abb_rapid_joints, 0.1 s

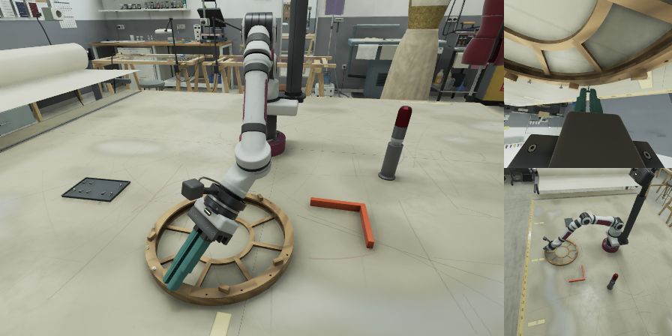R joints -7 64 73 -87 38 -78, 625 -52 42, 55 -46 -69, 64 77 -1, 6. Camera 882 136 418, -85 -17 -49, -19 98 -1
MoveAbsJ [-7.0,63.8,73.3,-87.4,37.9,-78.4], vmax, fine, tool0;
g_MoveTo 6.0;

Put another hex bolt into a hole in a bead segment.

MoveAbsJ [-7.2,64.0,74.0,-90.5,38.4,-75.5], vmax, fine, tool0;
g_MoveTo 0.0;
